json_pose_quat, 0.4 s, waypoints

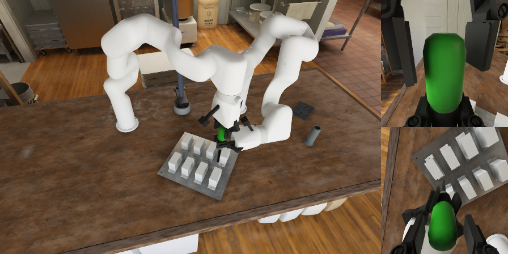R 477 68 1058, -1 0 -100, -94 -34 1, 52. L 479 68 987, -1 -100 0, -100 1 0, 29. Camera 989 -172 1624, -68 16 -71, 22 98 0
{"right": {"position": [0.477, 0.068, 1.058], "rotation": [0.003, 0.819, -0.573, -0.001], "gripper": 0.052}, "left": {"position": [0.479, 0.068, 0.987], "rotation": [0.504, 0.498, -0.501, 0.497], "gripper": 0.029}}

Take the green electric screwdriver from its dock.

{"right": {"position": [0.478, 0.068, 1.031], "rotation": [0.000, 0.820, -0.573, -0.001]}, "left": {"position": [0.478, 0.068, 0.987], "rotation": [0.500, 0.499, -0.499, 0.502], "gripper": 0.000}}
